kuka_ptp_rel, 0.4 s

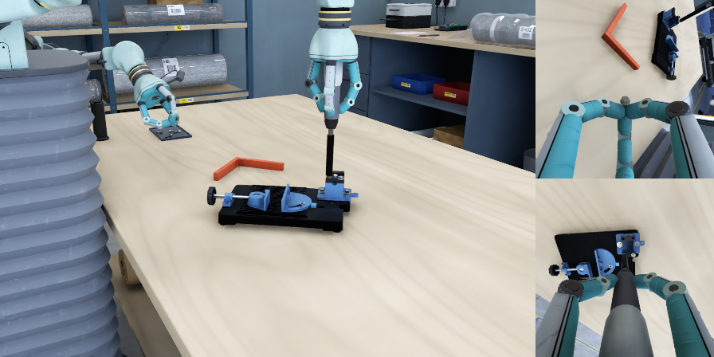R joints 103 33 -113 63 -102 97 -113, 620 -294 216, 0 0 -100, 35 -94 0, 21, tips 0 -19 145, 16 11 146, -16 8 146. L joints 27 55 -41 119 -115 62 -46, 432 146 107, 23 -72 -65, 23 -61 76, 0, tips 0 9 132, 8 -4 132, -5 -3 131. Torso joints 367. Base. Camera 49 -1140 438, 43 84 -34, 89 -46 -1

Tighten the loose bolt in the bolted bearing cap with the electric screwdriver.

R: PTP_REL {A1 -0.94, A2 -0.15, A3 0.11, A4 -0.49, A5 -0.01, A6 -0.75, A7 0.08}
R: GRIP(6.6)
L: PTP_REL {A1 0.15, A2 -0.13, A3 -0.09, A4 -0.21, A5 0.01, A6 0.11, A7 -0.08}
L: GRIP(0.6)
